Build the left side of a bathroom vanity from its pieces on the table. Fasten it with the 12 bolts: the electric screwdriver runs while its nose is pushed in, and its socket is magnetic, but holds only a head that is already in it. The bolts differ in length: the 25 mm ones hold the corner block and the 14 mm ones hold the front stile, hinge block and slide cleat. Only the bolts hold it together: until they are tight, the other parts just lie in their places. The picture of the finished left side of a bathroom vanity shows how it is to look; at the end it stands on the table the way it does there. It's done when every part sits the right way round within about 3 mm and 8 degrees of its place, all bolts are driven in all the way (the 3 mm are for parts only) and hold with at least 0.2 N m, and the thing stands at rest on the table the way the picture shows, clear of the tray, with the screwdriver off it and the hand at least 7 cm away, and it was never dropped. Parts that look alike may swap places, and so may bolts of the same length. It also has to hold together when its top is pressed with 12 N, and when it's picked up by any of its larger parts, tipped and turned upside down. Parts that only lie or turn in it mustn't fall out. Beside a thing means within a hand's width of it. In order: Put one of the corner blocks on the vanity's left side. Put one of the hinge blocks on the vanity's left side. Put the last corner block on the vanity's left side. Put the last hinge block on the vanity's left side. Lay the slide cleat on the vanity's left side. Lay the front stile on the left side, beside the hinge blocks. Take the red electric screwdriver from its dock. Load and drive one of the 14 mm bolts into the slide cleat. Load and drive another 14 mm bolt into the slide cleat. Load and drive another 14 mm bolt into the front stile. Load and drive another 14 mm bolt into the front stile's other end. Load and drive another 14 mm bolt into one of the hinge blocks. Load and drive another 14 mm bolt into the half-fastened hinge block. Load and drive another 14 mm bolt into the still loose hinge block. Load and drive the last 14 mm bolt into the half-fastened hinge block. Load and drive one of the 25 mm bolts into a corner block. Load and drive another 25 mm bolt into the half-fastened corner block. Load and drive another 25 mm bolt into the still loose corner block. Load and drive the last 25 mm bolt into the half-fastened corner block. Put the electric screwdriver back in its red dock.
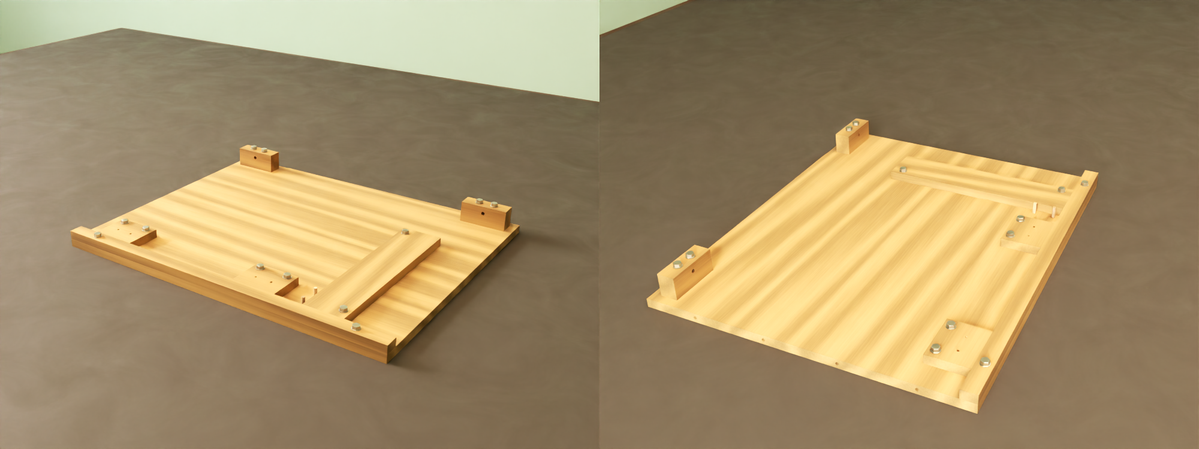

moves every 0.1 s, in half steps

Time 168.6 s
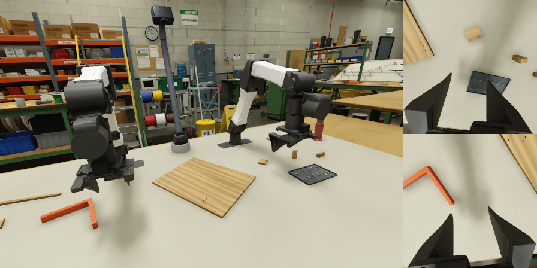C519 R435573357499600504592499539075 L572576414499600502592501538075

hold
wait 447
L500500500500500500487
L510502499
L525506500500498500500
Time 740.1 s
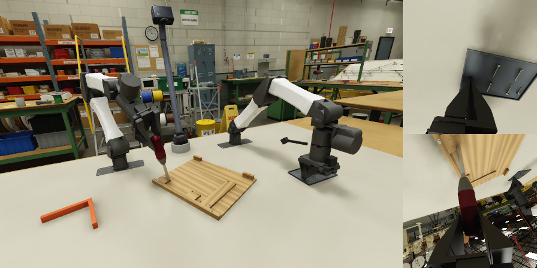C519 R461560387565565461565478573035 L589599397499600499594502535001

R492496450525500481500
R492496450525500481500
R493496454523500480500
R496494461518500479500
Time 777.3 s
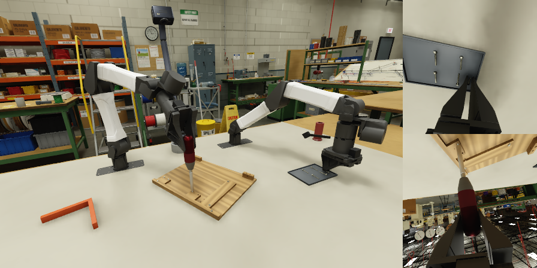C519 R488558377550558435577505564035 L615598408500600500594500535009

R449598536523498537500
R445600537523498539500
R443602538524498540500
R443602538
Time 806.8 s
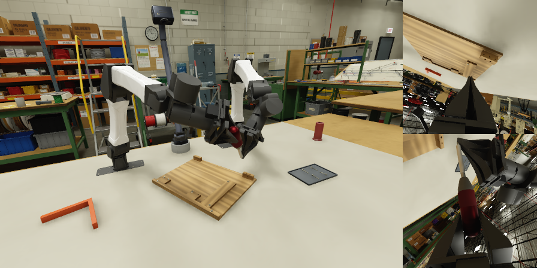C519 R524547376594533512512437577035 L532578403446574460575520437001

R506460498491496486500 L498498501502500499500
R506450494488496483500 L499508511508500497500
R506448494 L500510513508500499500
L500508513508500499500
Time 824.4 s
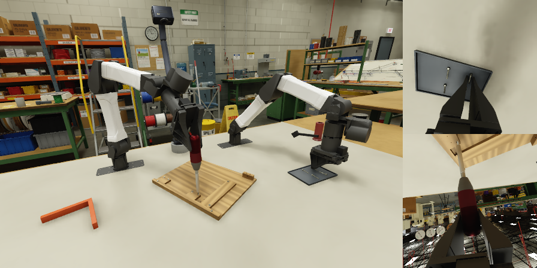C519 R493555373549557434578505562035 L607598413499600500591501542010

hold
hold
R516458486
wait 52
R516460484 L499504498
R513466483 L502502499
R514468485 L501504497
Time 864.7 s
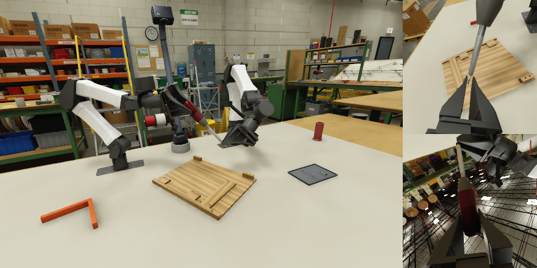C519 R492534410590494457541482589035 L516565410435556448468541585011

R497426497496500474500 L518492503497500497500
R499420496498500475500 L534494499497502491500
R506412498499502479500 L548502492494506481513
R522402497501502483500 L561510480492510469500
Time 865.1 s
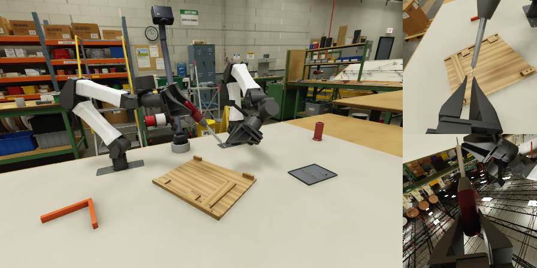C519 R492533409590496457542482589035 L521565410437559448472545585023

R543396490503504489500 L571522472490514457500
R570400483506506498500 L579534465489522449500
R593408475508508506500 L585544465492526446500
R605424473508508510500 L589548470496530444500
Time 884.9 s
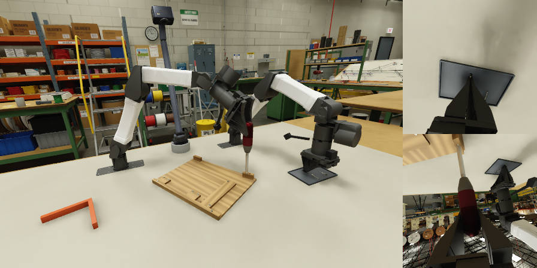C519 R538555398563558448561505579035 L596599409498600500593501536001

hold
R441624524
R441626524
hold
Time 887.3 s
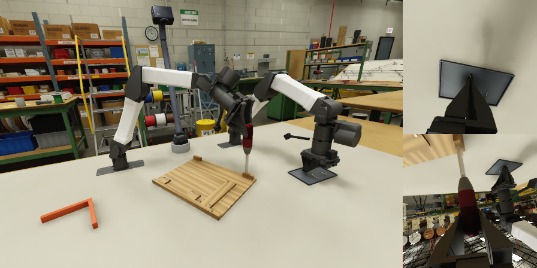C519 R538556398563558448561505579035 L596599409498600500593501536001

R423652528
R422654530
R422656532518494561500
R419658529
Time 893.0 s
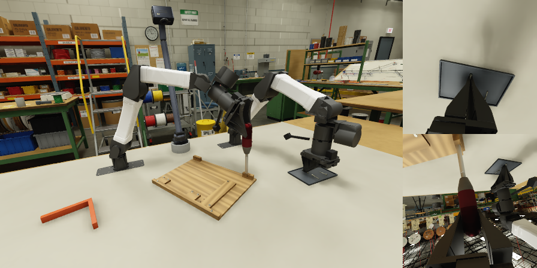C519 R537555397564556448562503579035 L596599409499600500593501536001

R477472493500500462500
R472474492503502459500
R468478492503502457500
R465480491504502454500
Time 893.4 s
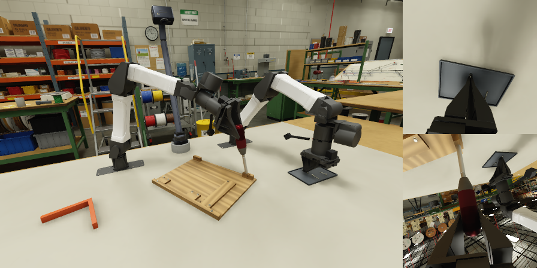C519 R530556396574544449560489579035 L596599409499600500593501535001

R463482489503502453500
R465482489503502453500
R469478489501502451500
R473470490499500452500
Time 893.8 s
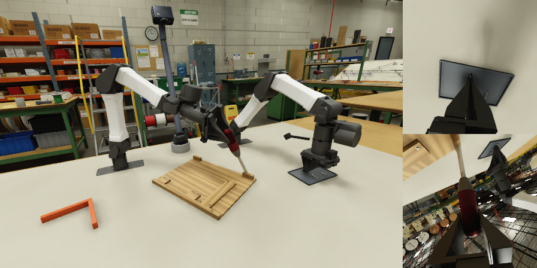C519 R523558395581530450557475578035 L596599409499600500593501536001

R480458490499500452500
R486444490499502452500
R491428492496502451500
R497418492494500451500
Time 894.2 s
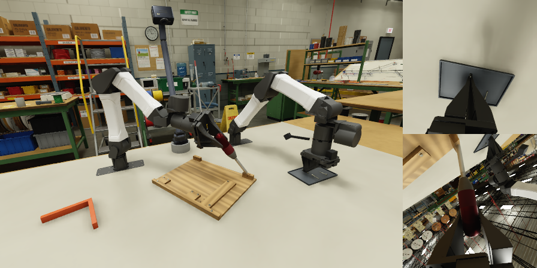C519 R517561395586515451551463577035 L596599409499600500593501536001

R502410493494500449500
R504404494493500448500
R504400494493500448500
hold
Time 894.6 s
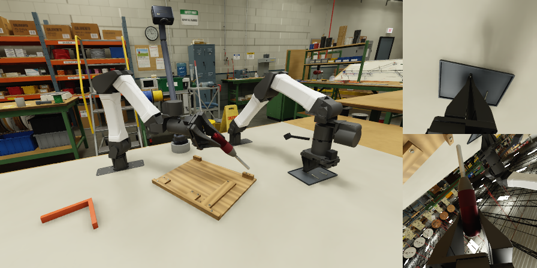C519 R516560394587505451546457577035 L596599409499600500593501536001

hold
hold
R506432498496500474500
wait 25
R506428498 L501506502
R506416498491498473500 L497490499500500500500
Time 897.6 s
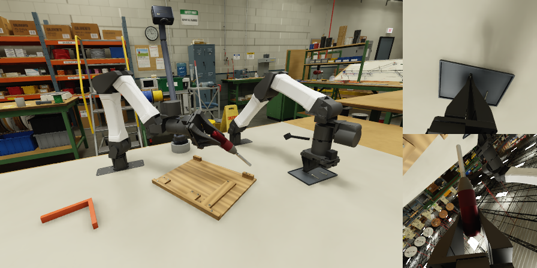C519 R515557394587500450544455577035 L596598409499600500594501535001

R500400500487496475500 L492476496498498501500
R489384506482490477500 L479466494497494505500
R478370516472484480500 L457462491496488512500
R465358527460476480500 L429468488496480520500
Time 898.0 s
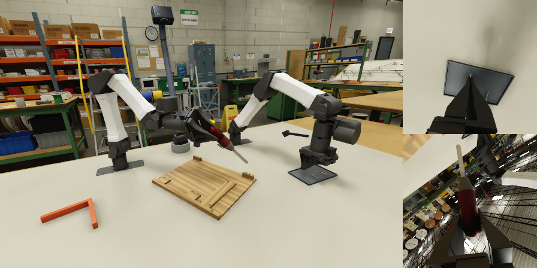C519 R513552395590500456541462583035 L592595408494600500592506539001

R451356537451470480500 L403474488497472528500
R439362546446468482500 L386480492499466536500
R434374547442468484500 L379480496505464540500
R434388547442468484500 L375476499510462541500
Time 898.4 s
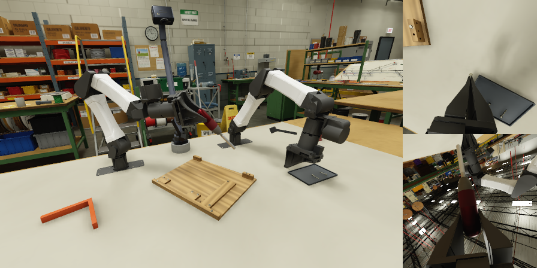C519 R502538403597492477522488597035 L572591406473596496579524556001

R439402544446472482500 L376470501512460542500
R451418537455480479500 L379462503516460543500
R465430528465486478500 L380456502521460544500
R484438520476492479500 L386452504525462544500
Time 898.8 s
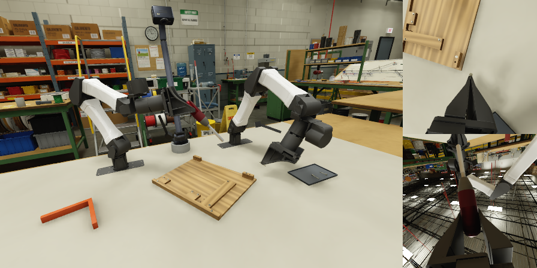C519 R493533410599489496505512599035 L549585406448585495552536577001

R496440512482496479500 L391450509530462545500
R499440504487498479500 L398448509532464544500
L405446511535466543500
L415444511536470539500
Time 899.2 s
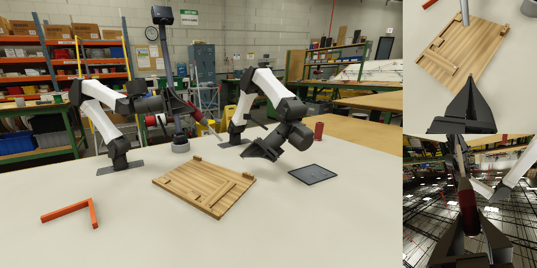C519 R493533411599489498503514599035 L529576408427568496522529593001

L430446511533474535500
L446454510526480527500
L463462508519486519500
L477474506
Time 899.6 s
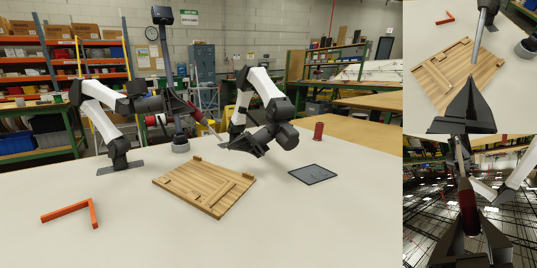C519 R493533411599489498503514599035 L519568409416554496505514599001

L489484504504498505500
L494492502
hold
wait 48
L496490501
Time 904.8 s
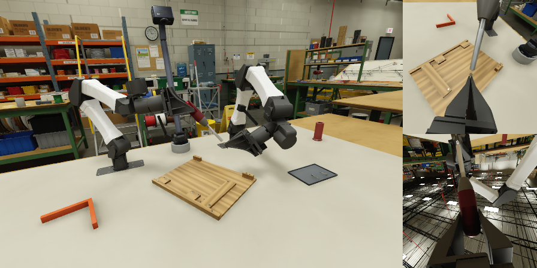C519 R493533411599489498503514599035 L517566410415553497504512599001

L496486499
L494486500
hold
L494490500
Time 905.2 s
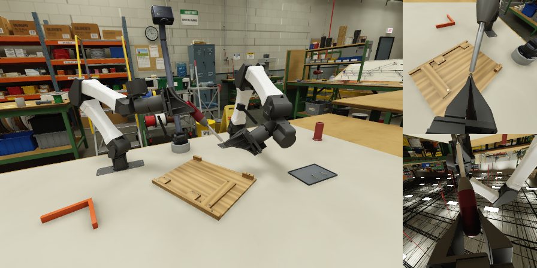C519 R493533411599489498503514599035 L517565410415553497504512599001

R498440501 L494488500
R498446501491500480500 L492486501499498503500
R499454503492500484500 L494484500499498504500
R501454502 L492486501
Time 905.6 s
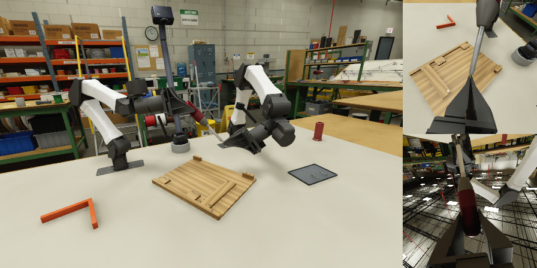C519 R493534411599489498503514599035 L516564410415553496503512599001

L490486501500500506500
R501450502492498482500 L490488501501500510500
R499446503 L494492500503500514500
R499448504 L490490501503500509500
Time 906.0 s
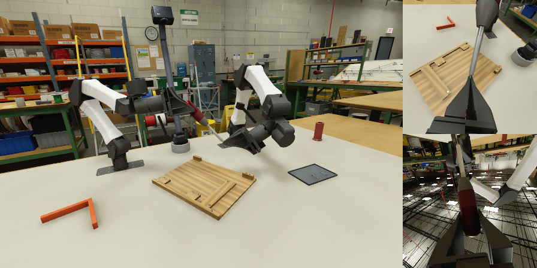C519 R493533411599488499503514599035 L516564410414552497503512599001

R501450502 L488486502501498502500
R501450502494502483500 L488482502499496496500
R499452504496504482500 L486480503495496497500
R499454504501506483500 L489480504492494503500
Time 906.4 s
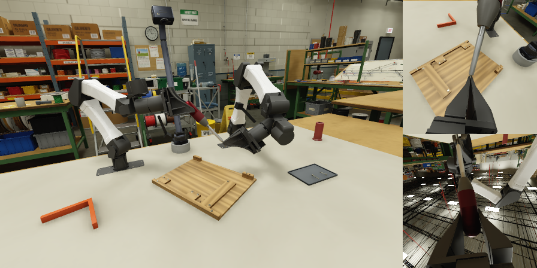C519 R493533411599489497505513599035 L516564410416555495502512599001

R499454504504508482500 L491480503490490508500
R500454506509512482500 L491480503486486509500
R500454506513514481500 L492482501482484510500
R501452508513514481500 L492482501480484511500
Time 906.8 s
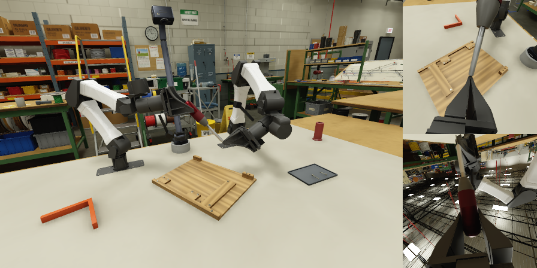C519 R493534411599489487513505599035 L516564410417554483494520598001

R501450508514512478500 L490482501480484511500
R501446510514512478500 L491482503480484511500
R504442511516510478500 L491480503480486511500
R504442513516510478500 L489482504480488511500
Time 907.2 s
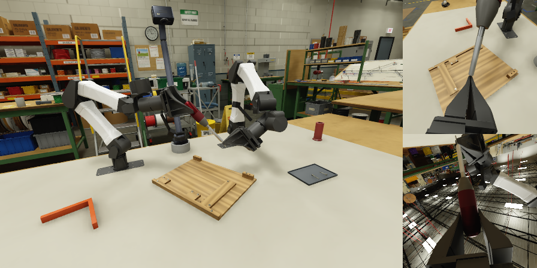C519 R493534411596490475525495597035 L516564410420550468482531594001

R507444515518510477500 L491482503480488509500
R508446516518508477500 L489482504482488508500
R507446515515506476500 L489482504482490508500
R507452515512504479500 L487480506484492503500
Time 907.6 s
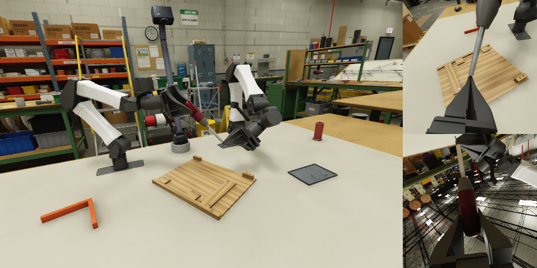C519 R493534411592492463536485592035 L515565410423546455472539588001

R506460513509502484500 L487476506489494497500
R506468506506502487500 L487472504492496494500
R505478503503500491500 L488468502494500494500
R503466501502500487500 L492476501496500495500
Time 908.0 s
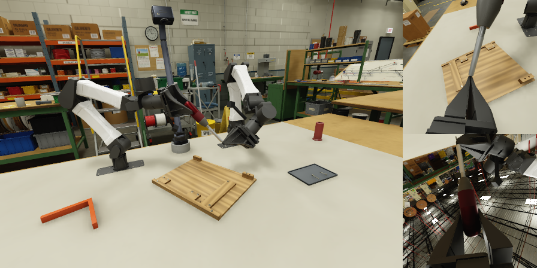C519 R493534410591493459540483590035 L515565410431551449468542585001

R501444502499500479500 L497486499499500496500
R498428501499500473500 L503496497501498496500
R497414499498502469500 L507504496502496493500
R498412501497500467500 L508508497
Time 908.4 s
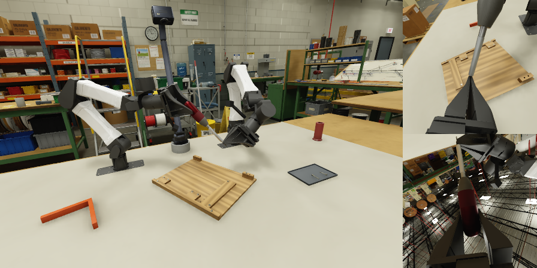C519 R493534410590492458540482590035 L516565410433554449468541586001

R497410499
R499410503497500467500
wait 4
L505506496503496495514
R498418501498500469500 L504504499501498497510
R498426501497500473500 L502500499500500500500
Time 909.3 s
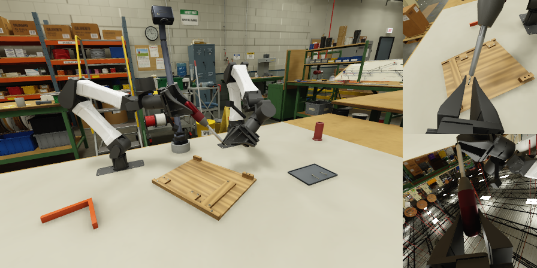C519 R493534410591493458540482590035 L516565410433554449468541586015

R501428502 L498498501
R500428500
hold
hold
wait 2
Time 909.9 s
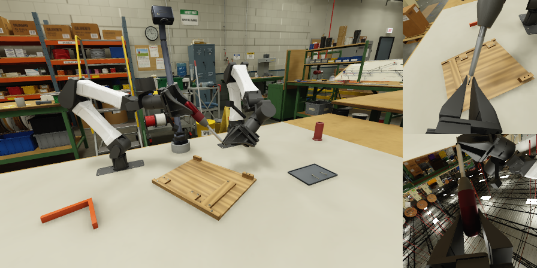C519 R493534411591493458540482590035 L516565410433554449468541586011

hold
hold
hold
hold
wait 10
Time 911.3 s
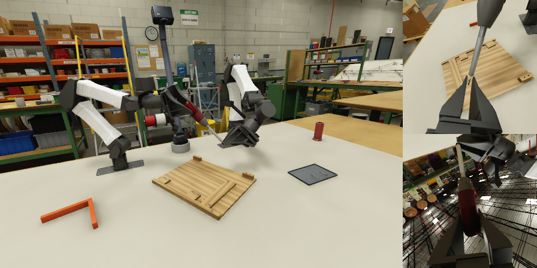C519 R493534411591493458540482590035 L516565410433554449468541586011

hold
hold
hold
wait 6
R497428499497500473500 L504496501
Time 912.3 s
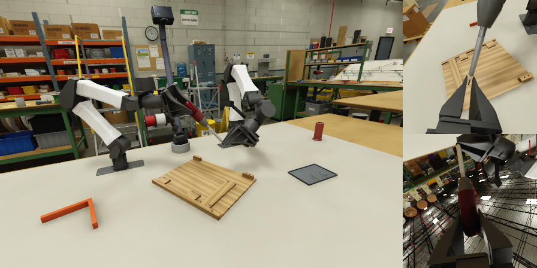C519 R493534410591493458540482590035 L516565410433554449468541586011

L512492504
R499424498498500475500 L526492502498500494500
R503416495499502477500 L540496493496502489513
R516404491500504481500 L556500477492506477500
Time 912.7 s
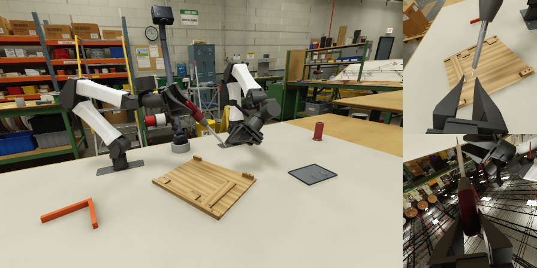C519 R493533410590495457541483589035 L521564410435557449471543585024

R535394486502504487500 L568510458490510465500
R563394479504506494500 L579518446491514454500
R586400473507508502500 L586528442491520448500
R606414469507508508500 L593536444494526445500
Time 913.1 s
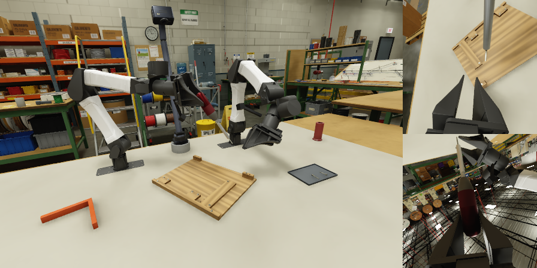C519 R505526406588510454547485587035 L536567400449571451495554584024

R611428467508510512500 L597540451499530446500
R613448466509510514500 L602544459501532447500
R612464463507512515500 L606546469504536448500
R606484463506512517500 L609550478509540451500
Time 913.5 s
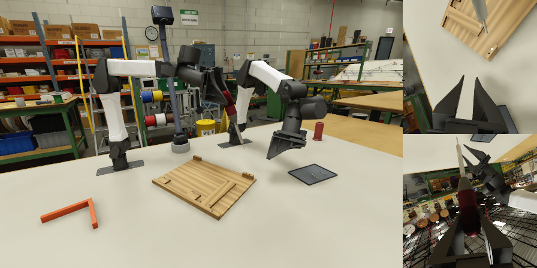C519 R525528401580533450555493583035 L556575392467586461533549581024

R598500465506512517500 L610552489513542456500
R584514468506512517500 L612552501516544459500
R570524470503510514500 L613550511519546462500
R553520476501510508500 L611546518520548466500
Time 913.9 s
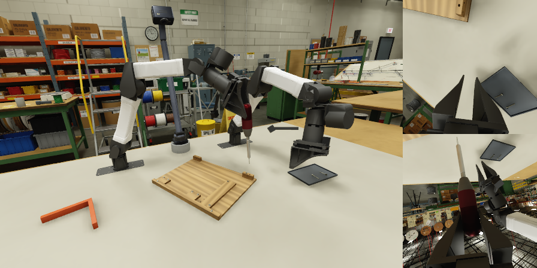C519 R537538397569551448559501580035 L574584392481595475562531572024

R540510480500508500500 L611544524521550468500
R530488482 L604542528523548473500
R521464487 L592536528525544479500
R516446491495504478500 L571528525520536485500
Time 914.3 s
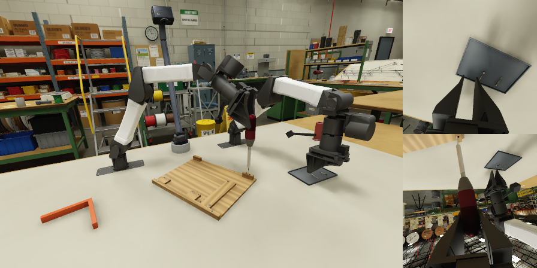C519 R540547395563557448561505579035 L595591397495600495587506549024

L551520521516526491500
L530512515509516495500
hold
hold
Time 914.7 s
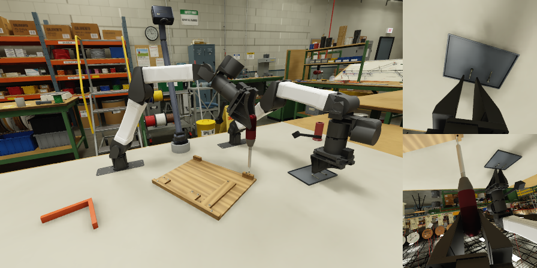C519 R540547395563557448561505579035 L600593399499600500591501540024

L503506503
hold
hold
hold
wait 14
